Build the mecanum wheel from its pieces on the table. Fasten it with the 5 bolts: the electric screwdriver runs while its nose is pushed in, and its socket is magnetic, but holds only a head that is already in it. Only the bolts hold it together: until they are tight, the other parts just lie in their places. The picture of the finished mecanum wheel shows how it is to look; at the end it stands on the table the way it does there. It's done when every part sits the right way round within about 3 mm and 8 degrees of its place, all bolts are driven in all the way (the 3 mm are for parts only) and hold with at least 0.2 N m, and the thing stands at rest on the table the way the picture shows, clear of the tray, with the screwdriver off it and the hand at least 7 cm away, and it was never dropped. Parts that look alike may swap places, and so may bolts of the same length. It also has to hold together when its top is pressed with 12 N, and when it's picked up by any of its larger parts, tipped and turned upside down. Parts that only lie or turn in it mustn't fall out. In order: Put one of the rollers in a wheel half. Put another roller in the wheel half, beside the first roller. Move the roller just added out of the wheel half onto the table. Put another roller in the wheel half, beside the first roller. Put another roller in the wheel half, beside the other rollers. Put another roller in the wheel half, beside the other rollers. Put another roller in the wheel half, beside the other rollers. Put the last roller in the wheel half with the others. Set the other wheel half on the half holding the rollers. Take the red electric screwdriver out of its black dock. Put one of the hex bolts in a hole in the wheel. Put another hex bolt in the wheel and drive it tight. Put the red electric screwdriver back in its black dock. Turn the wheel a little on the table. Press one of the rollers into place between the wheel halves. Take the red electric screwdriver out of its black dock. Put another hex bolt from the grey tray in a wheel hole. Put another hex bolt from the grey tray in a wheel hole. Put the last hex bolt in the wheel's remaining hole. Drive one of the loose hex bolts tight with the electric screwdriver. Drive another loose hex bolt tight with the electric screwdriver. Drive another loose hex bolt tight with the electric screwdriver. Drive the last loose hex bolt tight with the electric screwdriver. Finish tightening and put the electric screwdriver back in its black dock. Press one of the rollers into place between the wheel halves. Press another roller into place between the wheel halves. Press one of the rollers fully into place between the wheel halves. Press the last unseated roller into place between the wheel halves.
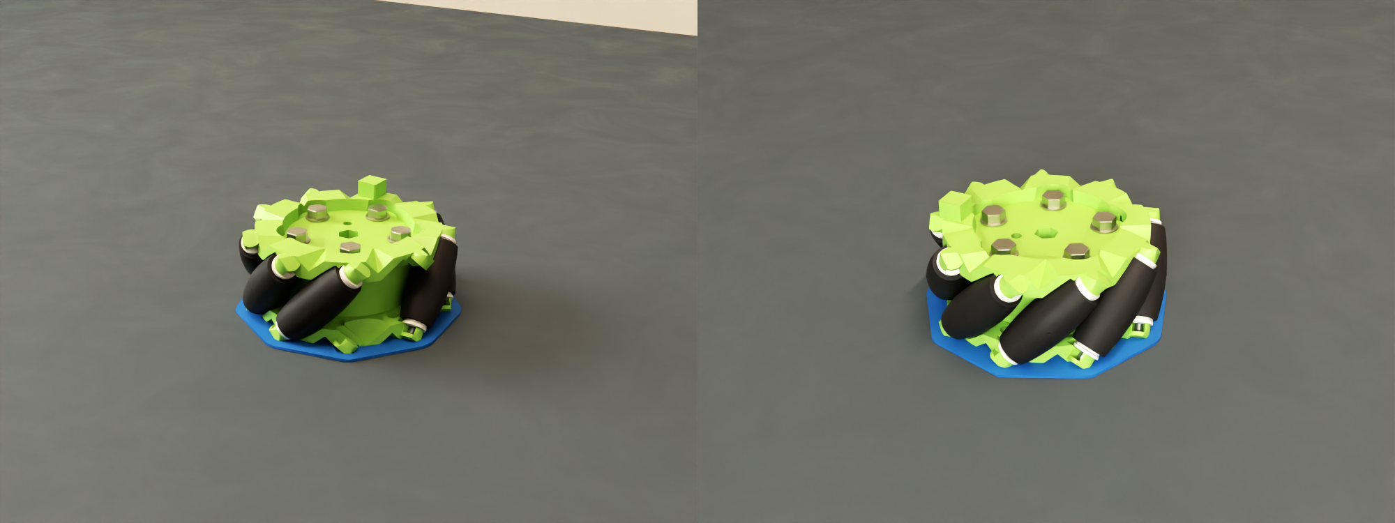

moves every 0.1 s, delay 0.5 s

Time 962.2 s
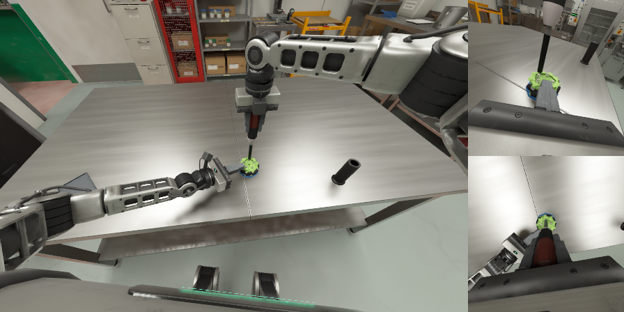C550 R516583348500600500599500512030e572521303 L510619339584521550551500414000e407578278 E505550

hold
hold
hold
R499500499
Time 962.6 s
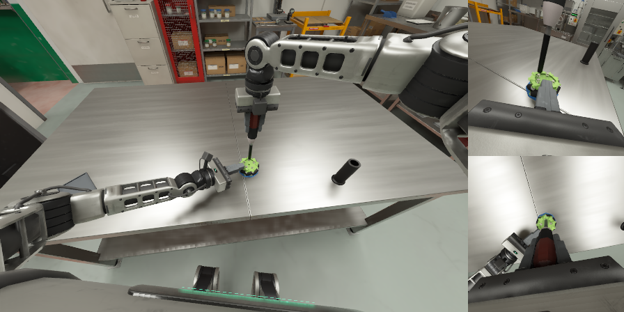C550 R516583348500600500599500512030e572521303 L510619339584521550551500414000e407578278 E505550

hold
hold
hold
hold
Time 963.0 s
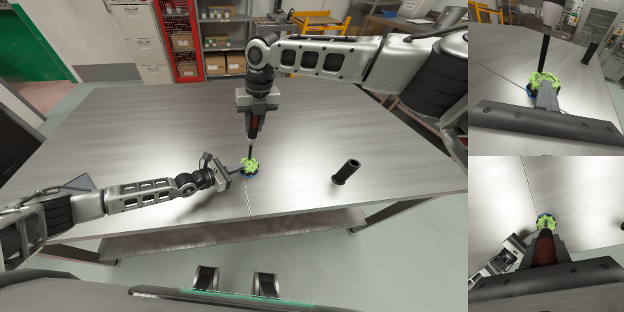C550 R516583348500600500599500512030e572521303 L510619339584521550551500414000e407578278 E505550

R499499500
hold
R500499500
hold
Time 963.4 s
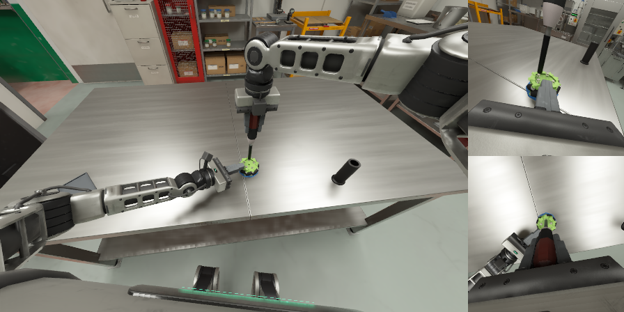C550 R516583348500600500599500512030e572521303 L510619339584521550551500414000e407578278 E505550

hold
hold
R499499501
hold
